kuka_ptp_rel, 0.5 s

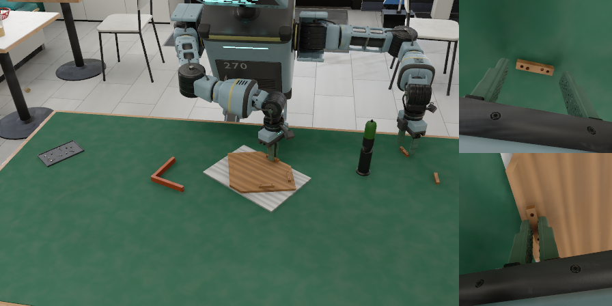R joints 112 -12 -94 68 83 -85 23, 474 140 798, 1 0 -100, 84 -54 1, 10. L joints 136 102 -116 101 -94 79 112, 339 610 793, 1 0 -100, 93 38 1, 68. Torso joints 353. Base. Camera 1770 258 1752, -79 -17 -59, -18 98 -4

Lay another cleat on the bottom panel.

R: PTP_REL {A1 -0.53, A2 -0.01, A3 -0.33, A4 0.09, A5 -0.41, A6 0.38, A7 0.19}
R: GRIP(0.1)
